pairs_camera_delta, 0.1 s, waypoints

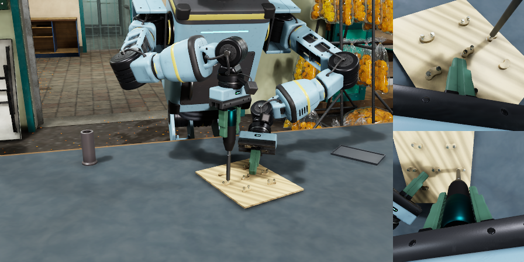R 87 -1 1081, 0 95 32, -72 22 -66, 35. L 164 112 1187, -22 79 -57, -96 -9 26, 0. Base. Camera 513, 0 -95 -32

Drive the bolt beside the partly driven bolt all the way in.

R: position x=-1 y=-1 z=+0 rotation rx=+0.0 ry=-0.1 rz=+0.0 grip=-10 | L: position x=+0 y=+6 z=+2 rotation rx=+1.0 ry=-0.1 rz=-0.1 | base forward=+0 left=+0 turn_left=+0.0
